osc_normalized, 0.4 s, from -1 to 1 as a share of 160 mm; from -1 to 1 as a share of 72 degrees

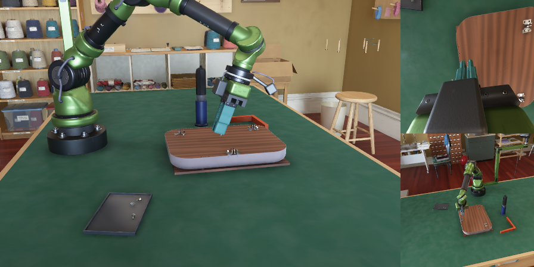R 383 -237 104, -34 -2 -94, -7 100 1, 5. Camera 200 -1078 375, 15 94 -32, 99 -16 -1

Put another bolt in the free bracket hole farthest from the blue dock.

[0.042, -0.105, -0.044, 0.063, -0.184, 0.358, 0.89]
